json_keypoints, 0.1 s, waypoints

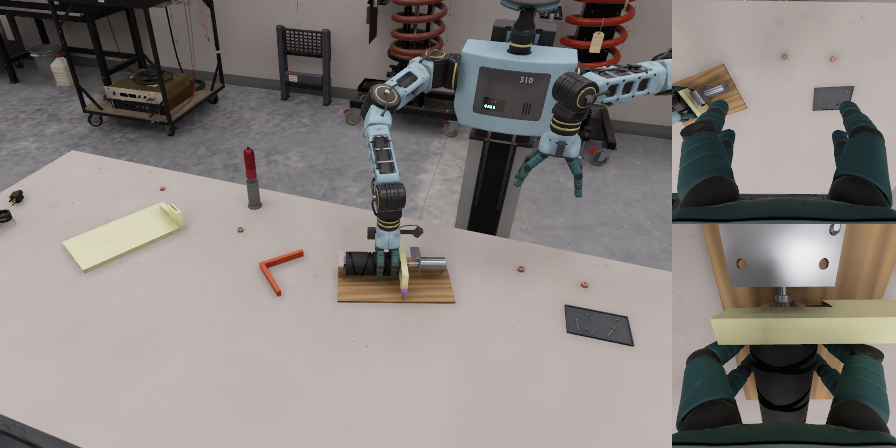R 591 -225 36, 1 1 -100, 94 33 1, 55, tips 18 -36 130, 19 36 131, -19 36 131, -19 -37 131. L 505 127 320, 0 0 -100, 0 100 0, 112, tips 19 66 131, 19 -66 131, -19 -66 131, -19 66 131. Base. Camera 1611 10 929, -76 -28 -59, -35 94 0
{"right": {"points": [590.8, -225.5, 155.5, 556.0, -237.2, 35.2, 627.0, -212.0, 35.8], "thumb": [17.8, -35.9, 130.5], "index": [18.6, 35.6, 130.7], "middle": [-18.6, 36.0, 130.9], "ring": [-18.6, -37.0, 131.1]}, "left": {"points": [504.9, 127.2, 440.4, 504.6, 192.9, 320.3, 504.8, 61.2, 320.5], "thumb": [18.6, 66.0, 131.1], "index": [18.6, -66.1, 131.0], "middle": [-18.6, -66.1, 131.0], "ring": [-18.6, 66.0, 131.1]}, "base": [0.0, 0.0, 0.000]}

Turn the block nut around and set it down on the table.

{"right": {"points": [591.5, -224.7, 167.2, 563.0, -234.7, 47.2, 619.8, -214.3, 47.2], "thumb": [18.3, -14.1, 125.9], "index": [18.6, 0.8, 119.7], "middle": [-18.6, 0.2, 119.9], "ring": [-18.6, -0.4, 120.0]}, "left": {"points": [502.9, 128.6, 440.5, 504.2, 193.6, 320.1, 504.2, 61.9, 321.0], "thumb": [18.6, 66.1, 131.0], "ring": [-18.6, 66.1, 131.0]}}
